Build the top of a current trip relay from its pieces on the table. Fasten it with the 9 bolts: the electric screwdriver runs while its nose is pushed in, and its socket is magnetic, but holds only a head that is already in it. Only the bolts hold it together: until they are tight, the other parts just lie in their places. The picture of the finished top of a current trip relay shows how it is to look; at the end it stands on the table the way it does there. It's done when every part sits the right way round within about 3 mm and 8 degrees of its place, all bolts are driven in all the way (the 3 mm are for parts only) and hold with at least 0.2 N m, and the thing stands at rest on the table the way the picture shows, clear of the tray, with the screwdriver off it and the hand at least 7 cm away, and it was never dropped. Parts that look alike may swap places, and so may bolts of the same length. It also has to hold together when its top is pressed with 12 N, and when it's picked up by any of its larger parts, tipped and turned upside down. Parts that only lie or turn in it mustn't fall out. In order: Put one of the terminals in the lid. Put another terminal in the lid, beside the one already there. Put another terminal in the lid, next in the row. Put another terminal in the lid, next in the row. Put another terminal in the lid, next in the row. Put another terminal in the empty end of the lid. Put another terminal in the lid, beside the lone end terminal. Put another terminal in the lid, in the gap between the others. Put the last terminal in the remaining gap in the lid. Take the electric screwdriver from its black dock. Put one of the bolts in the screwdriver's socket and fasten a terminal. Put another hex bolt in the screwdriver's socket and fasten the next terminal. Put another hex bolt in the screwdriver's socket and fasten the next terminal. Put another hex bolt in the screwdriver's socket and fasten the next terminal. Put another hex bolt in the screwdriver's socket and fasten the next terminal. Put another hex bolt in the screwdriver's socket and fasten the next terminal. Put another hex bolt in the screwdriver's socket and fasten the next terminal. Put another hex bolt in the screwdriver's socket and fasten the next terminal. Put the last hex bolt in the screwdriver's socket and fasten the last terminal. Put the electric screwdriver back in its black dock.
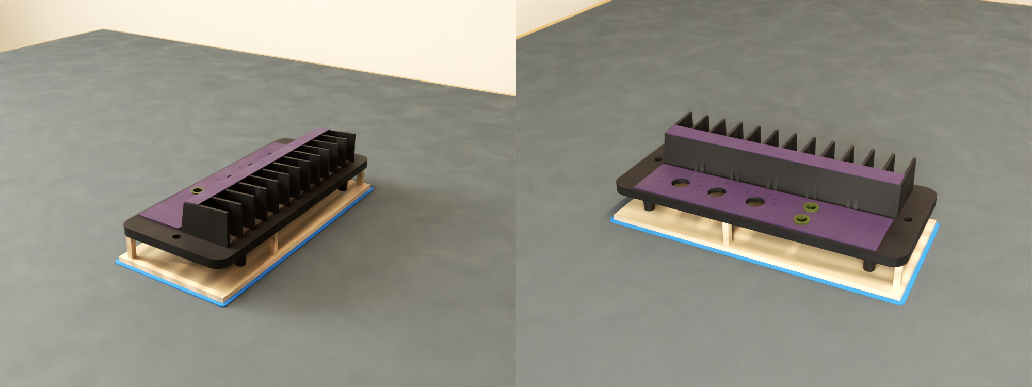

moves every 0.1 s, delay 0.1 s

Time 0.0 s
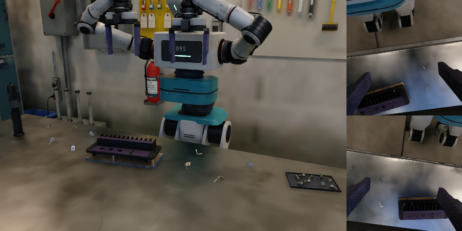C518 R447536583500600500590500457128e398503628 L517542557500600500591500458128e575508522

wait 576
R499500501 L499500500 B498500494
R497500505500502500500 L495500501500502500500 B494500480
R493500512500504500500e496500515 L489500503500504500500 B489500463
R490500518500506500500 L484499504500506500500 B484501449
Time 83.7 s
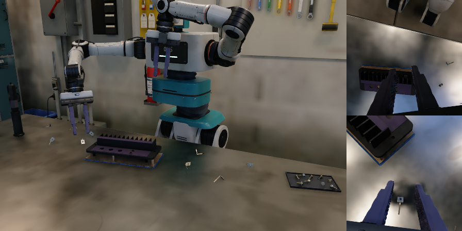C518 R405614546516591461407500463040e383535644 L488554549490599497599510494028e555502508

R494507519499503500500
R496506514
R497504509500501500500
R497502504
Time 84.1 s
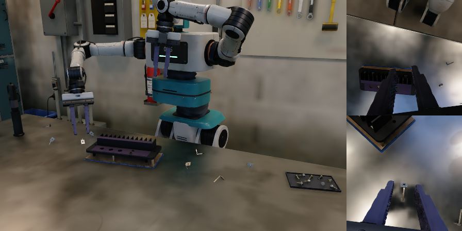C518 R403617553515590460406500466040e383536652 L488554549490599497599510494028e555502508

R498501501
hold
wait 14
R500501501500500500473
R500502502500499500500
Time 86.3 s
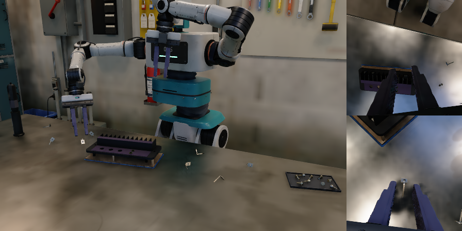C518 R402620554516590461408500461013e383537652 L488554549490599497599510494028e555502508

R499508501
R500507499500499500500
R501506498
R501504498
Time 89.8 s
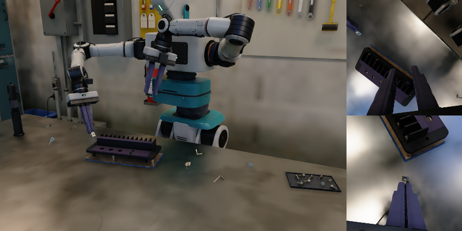C518 R419613550532587463431495428001e383536646 L476573547470595494579528554028e556510505

R547489490491471499500 L480534495509472512500
R544489491490473499500 L479532496510473513500
R540490494490476498500 L479530497511474513500
R529493496492483498500 L480529497510478511500
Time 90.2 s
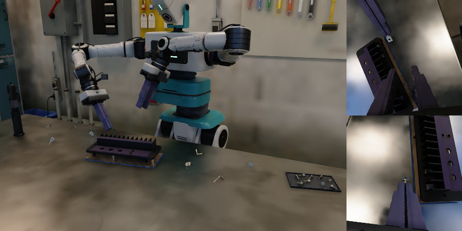C518 R439608546547582468467483407001e384539637 L466588545456590492544529585028e553521502

R518496496495490499500 L481528497508482508500
R508497497497495500500 L484525497505489505500
L487521497502495503500
R500500501500500499500 L490514498501498502500
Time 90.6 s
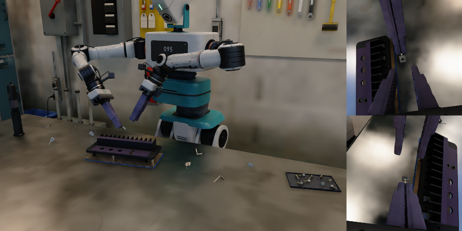C518 R446606545552580469481476405001e385540635 L459600544450586490520523595028e549532502

L494509499e495503501
L498504500
hold
hold
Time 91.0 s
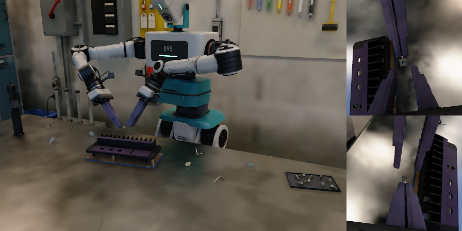C518 R446606545553579469480477405001e385541635 L456603543449585490519523596028e548533502

hold
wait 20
L500501500500500500492
L499503500
L497505500
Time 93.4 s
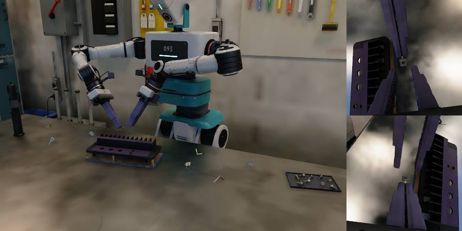C518 R446606545553579469480477405001e385541635 L456604543449585490519523596028e548533502

L496507499500499500500
L495509499
L495509499
L496506499
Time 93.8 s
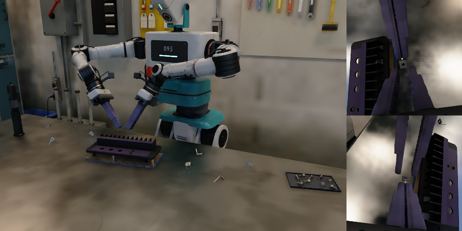C518 R446606545553579469480477405001e385541635 L454607543449585490518523596020e545536502

L498503499
L499502500
hold
hold
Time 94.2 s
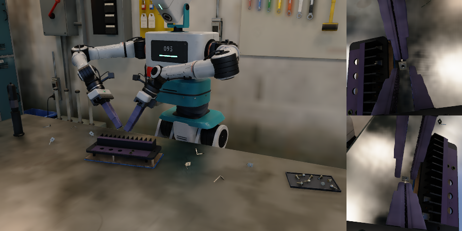C518 R446606545553579469480477405001e385541635 L454608543449585490518523596020e545536502

hold
hold
hold
hold
L500500500500500500480
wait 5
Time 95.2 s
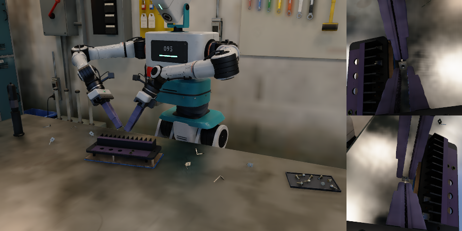C518 R446606545553579469480477405001e385541635 L454609543449585490518523596013e545536502

R500500500500500500514
R500500500500500500508
hold
hold
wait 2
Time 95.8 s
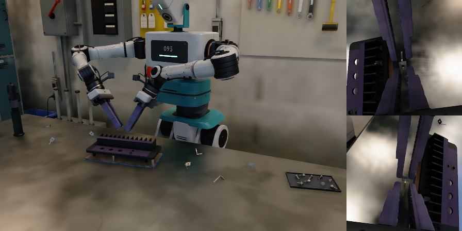C518 R446606545553579469480477405008e385541635 L454609543449585490518523596013e545536502

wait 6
R499499500
R497496501
R494492503
R491487506501501501500
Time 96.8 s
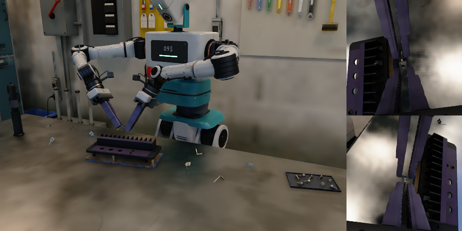C518 R445605546553579470480477405008e384540636 L454609543449585490518523596013e545536502

R486484508503503501532 L500500499500499499500
R483487510506507501500 L502499498502496499500
R480494512511512503500e499485507 L505498497504493498500
R478503514515517504500 L511498493508487496500
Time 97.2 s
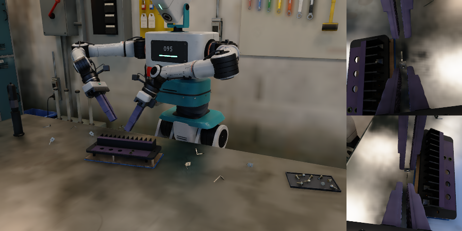C518 R437599550547583472470485406008e384535641 L455608542451586489513519597013e545536502

R477509515518522505500 L514498489511482495500
R477512515518525506500 L517497488513478494500
R477511514517525508500e501487495 L518494487513475493500
R476512515516526509500 L518495488512474492500
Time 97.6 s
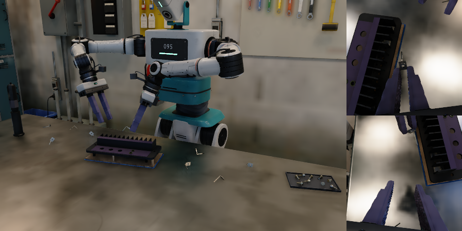C518 R427604557531593481438505421040e384530640 L462606537462592492481501598013e550535502

R476512514515527509500 L519496488511474492500
R477512514514527509500 L519496487510474492500
R478511514512527510500e503491492 L518494487509474492500
R480513513510525510500 L517494487508473491500e503496499
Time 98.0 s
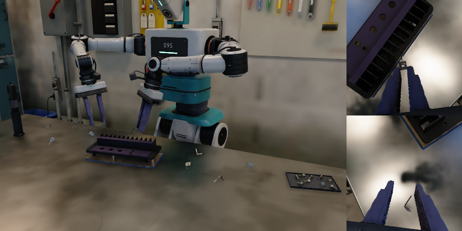C518 R417610563512599493411507455040e384526637 L470604531476597495443490582013e554534501

R482514510507521509500 L517494487507473491500
R487515506504514507500 L517494487506473491500
R494517504503508504500 L518495488506473491500
R497512502 L517494489504475492500
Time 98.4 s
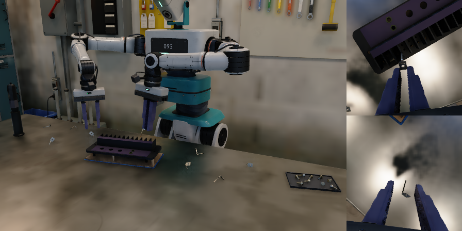C518 R411616566501600499403500478040e385526633 L478601525491600498413493549013e555532501

R499508501 L515495491503479493500
R500503500500500500500 L511497494502485495500
R501501500 L506499496501491496500
L503499498500496498500
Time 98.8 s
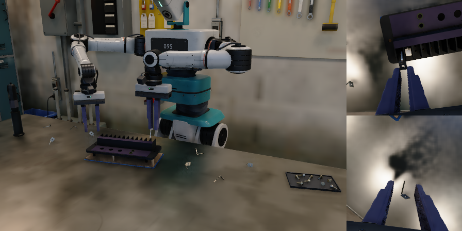C518 R411618567500600500402500478040e385527633 L483600522500600501404500526013e555531501

hold
L500500500
hold
hold
hold
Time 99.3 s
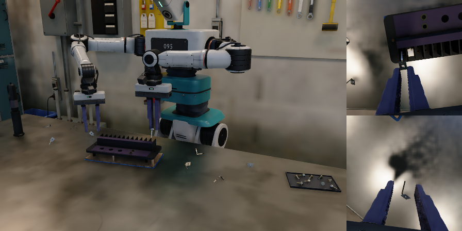C518 R411618567500600500402500478040e385527633 L483600522500600500403500526013e555531501

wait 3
L500502500
L500504500
L500508500
L499511501
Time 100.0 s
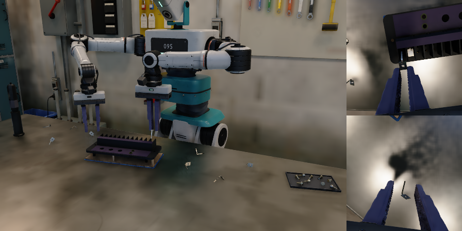C518 R411618567500600500402500478040e385527633 L483602522500600500403500526013e555532501

L499513501
L500513500
L500510500499499501500
L500506500
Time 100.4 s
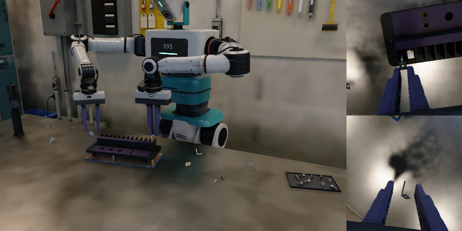C518 R411618567500600500402500478040e385527633 L483607523500600500403500525013e555534501

L500503500500500500500
hold
hold
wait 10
L501501500500500499500
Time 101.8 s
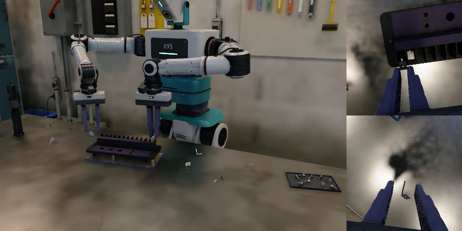C518 R411618567500600500402500478040e385527633 L483608523500600500403500525013e555535501

L501503500
L501504500
L500504500
L500504500
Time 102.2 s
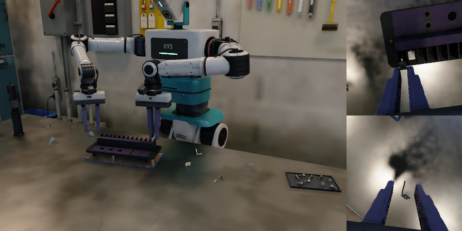C518 R411618567500600500402500478040e385527633 L483609523501600500403501525013e555535501

L500503500
L500503500
L500502500500500503500
L500501500501500505500
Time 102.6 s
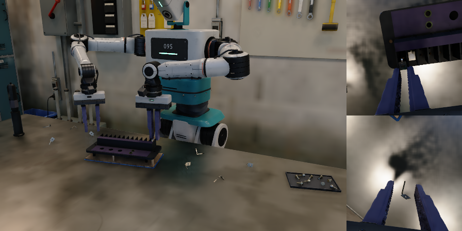C518 R411618567501600500402500478040e385527633 L483611523499600500403499525013e556536501

L500500500500500501500
L500500501499500496500
L500500501498500493500
L501500500498500494500
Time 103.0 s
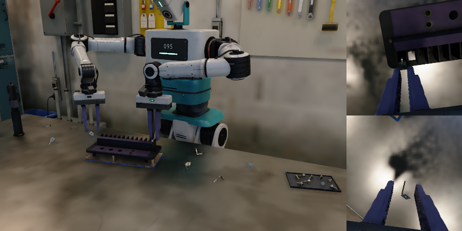C518 R411618567500600500402500478040e385527633 L483611523503600499403503525013e553536501

L500501499500500499500
L500501499501500504500
L500501500502500507500
L500502501502500506500
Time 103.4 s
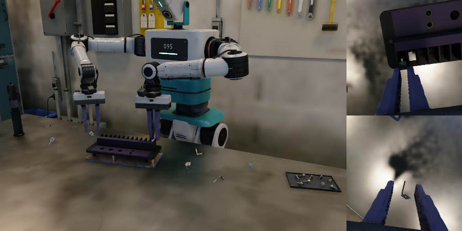C518 R411618567500600500402500478040e385527633 L483611523499600500403499525013e556537501

L499502500501500501500
L499501500499500496500
L500500500498500493500
L501500500498500494500
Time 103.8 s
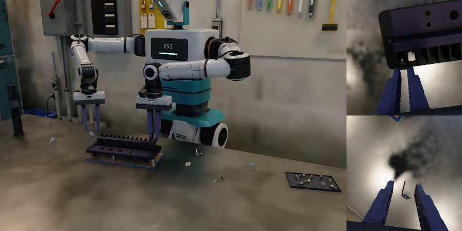C518 R411618567500600500402500478040e385527633 L483612523502600499403503525013e553537501

L500500500499500499500
L501501499501500504500
L500501499502500507500
L500500500502500506500
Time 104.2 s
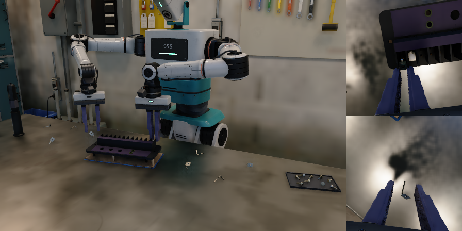C518 R411618567500600500402500478040e385527633 L483612522498600500403498525013e556537501

L500500501500500501500
L500501500499500496500
L500503499499500496500
L500503499
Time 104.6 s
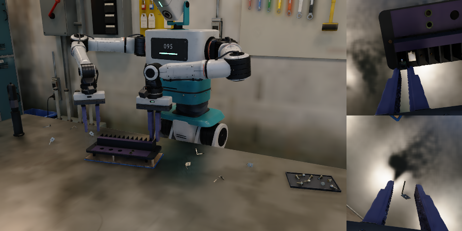C518 R411618567500600500402500478040e385527633 L483612523500600499403501525013e555537501

L500502499
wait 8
L500500500500500500515
L500500500500500500507
hold
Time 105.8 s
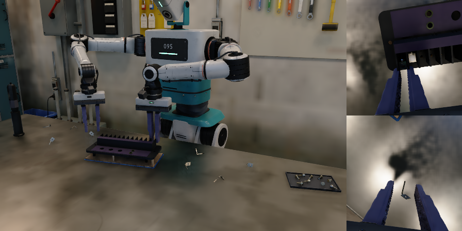C518 R411618567500600500402500478040e385527633 L483613522500600499403501525013e555538501

hold
hold
hold
hold
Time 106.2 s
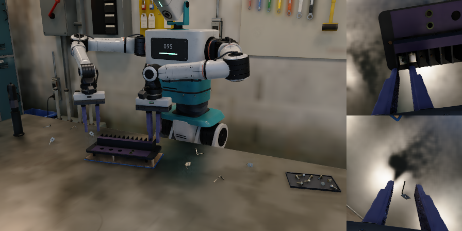C518 R411618567500600500402500478040e385527633 L483613522500600499403501525020e555538501

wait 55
R500500500500500500473
R500501501
R501502503
R504504506
R506505509
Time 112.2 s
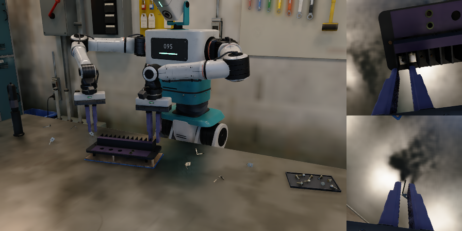C518 R412619568500600500402500478013e385527634 L483613522500600499403501525020e555538501

R505506510
R504506509
R502504506
R497503503500500500505
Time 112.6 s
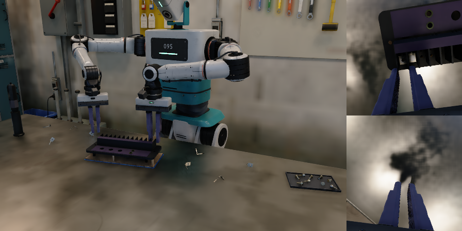C518 R414621572500600500402500478013e384528636 L483613522500600499403501525020e555538501

R494502499
R493501496
R494501492500500500497
R496501490
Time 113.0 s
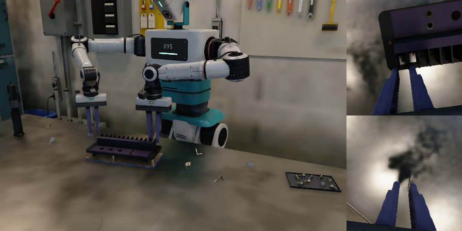C518 R411622570500600500402500478018e384529636 L483613522500600499403501525020e555538501

R498503491
R499506494500500500507
R499508497
R500508498
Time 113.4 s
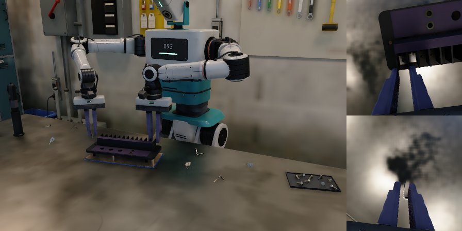C518 R410625567500600500402500478015e385530633 L483613522500600499403501525020e555538501

R500506499
R500504500
R500502500
hold
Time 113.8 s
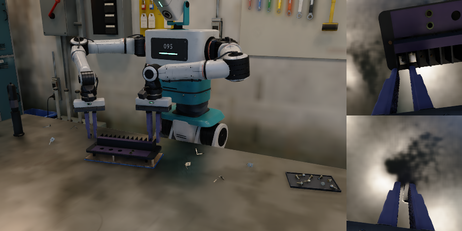C518 R410626567500600500402500478015e385531632 L483613522500600499403501525020e555538501

R500501500500500500485
hold
hold
hold
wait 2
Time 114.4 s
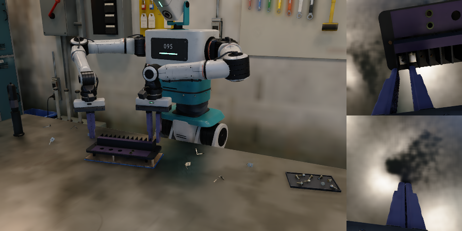C518 R410626567500600500402500478000e385531632 L483613522500600499403501525020e555538501

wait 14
R500500500
R500497500
R501492500
R503487498499503498500
R506486496499508496500
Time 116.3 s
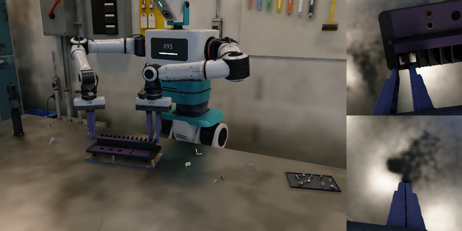C518 R411623567502600499402501480000e385530633 L483613522500600499403501525020e555538501

R512488493498515492500
R517492491498521489500
R520495489499525486500e500502502
R522498487500527484500
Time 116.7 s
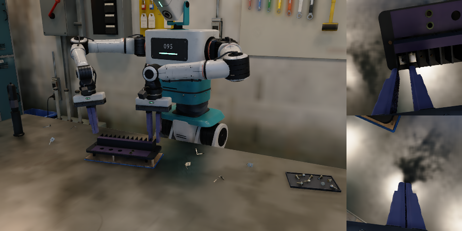C518 R418619563517598494402517510000e384530635 L483613522500600499403501525020e555537501

R522499486501528484500
R522499487502528483500
R522497487503527482500
R522497487505526482500 L500498500
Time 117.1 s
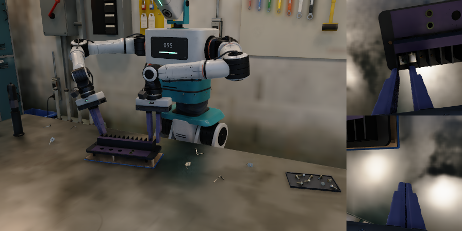C518 R428618557538592486423539550000e384534636 L483613522500600499403501525020e554537501

R522495487507525481500 L500495501
R522495487508524481500 L500489503
R522495488509523481500 L499482507501501501500
R522494488511523480500 L494478512503501502508
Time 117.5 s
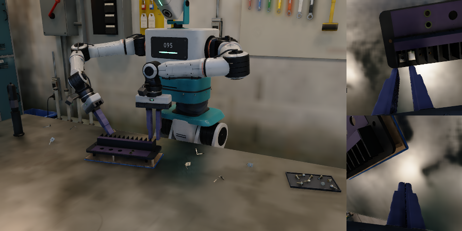C518 R438616551556580479461548578000e385539635 L483608524500600500403500526020e555535501

R522494488512522479500 L486477517505502505500
R521495487513520479500 L476477523508503508500
R521495488514519479500e502512494 L466479529511504511500
R520495488514517479500 L462484531512505512500e488505501
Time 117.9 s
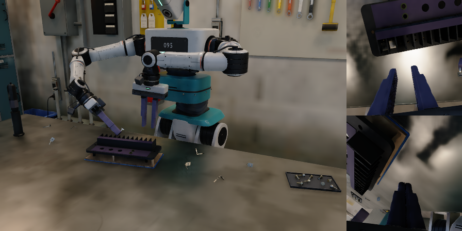C518 R447614545572564473503536593000e386545633 L473598534488599512406485529028e552534501

R517494489514515480500 L467491530511504511500
R515494491512512483500 L474498526508503509500
R511497494508508488500 L483508518505502505500
R506499496505505493500 L489513510502501503500
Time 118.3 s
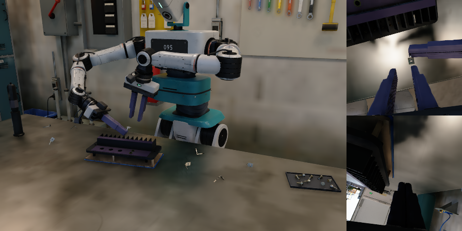C518 R454612541581549469528514595000e387550631 L461597545477594524410470531028e547538502

L495512505
L498508503
hold
hold
